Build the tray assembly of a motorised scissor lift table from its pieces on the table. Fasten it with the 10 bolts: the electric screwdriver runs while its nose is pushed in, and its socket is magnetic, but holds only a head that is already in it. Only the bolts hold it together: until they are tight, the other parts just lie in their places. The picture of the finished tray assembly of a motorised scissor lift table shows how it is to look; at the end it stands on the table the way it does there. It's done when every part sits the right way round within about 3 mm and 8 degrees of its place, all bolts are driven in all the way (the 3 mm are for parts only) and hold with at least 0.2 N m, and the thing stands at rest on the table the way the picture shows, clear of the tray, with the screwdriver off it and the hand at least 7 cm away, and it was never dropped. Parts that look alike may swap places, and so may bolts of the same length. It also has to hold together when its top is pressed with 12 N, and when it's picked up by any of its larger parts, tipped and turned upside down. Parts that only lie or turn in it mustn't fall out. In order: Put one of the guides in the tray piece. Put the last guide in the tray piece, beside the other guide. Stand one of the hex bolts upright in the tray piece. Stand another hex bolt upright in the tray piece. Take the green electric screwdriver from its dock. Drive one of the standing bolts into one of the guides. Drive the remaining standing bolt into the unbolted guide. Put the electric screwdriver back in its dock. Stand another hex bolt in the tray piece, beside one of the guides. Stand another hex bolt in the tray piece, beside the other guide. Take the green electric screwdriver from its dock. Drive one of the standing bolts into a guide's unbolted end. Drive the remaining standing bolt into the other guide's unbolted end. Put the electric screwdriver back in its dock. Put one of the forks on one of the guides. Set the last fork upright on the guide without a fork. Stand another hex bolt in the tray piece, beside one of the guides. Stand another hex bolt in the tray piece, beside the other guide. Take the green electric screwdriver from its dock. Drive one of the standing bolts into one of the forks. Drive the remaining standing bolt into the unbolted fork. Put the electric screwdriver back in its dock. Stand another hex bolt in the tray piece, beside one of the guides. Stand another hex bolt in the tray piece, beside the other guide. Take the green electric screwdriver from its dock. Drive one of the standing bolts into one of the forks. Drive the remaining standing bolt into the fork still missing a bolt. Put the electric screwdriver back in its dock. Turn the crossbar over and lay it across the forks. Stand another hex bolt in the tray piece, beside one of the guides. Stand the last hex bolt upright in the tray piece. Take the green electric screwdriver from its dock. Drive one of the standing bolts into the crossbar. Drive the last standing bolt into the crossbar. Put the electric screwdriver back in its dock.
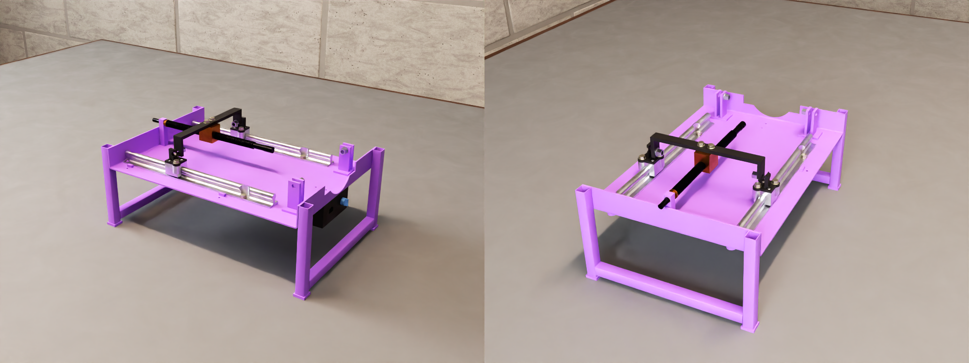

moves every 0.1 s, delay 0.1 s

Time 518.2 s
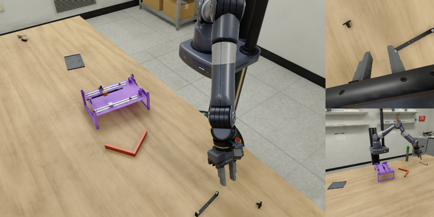C543 R562696368518590460416493447033e554583450

R543518481494490501500
R541517484494491500500
R534513489495493500500
R524508494496495500500
R513504498
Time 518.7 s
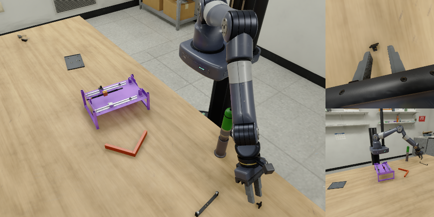C543 R582705359523586455425487436033e564595446

hold
R501499500
hold
hold
hold
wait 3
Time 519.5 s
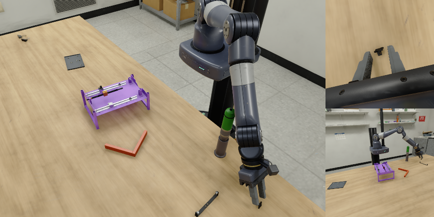C543 R583705359523586455425486435033e565596446

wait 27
R500500501
R500502501499500500493
R501504500
R502506500
R502506499499500499500
R502505499
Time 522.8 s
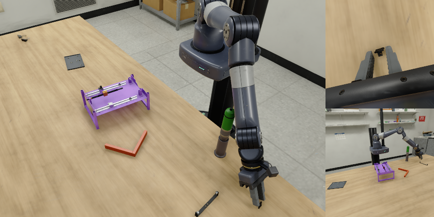C543 R584708358524585454425486436026e565598446

R501504500
R501503500
hold
hold
R500498501500500500474
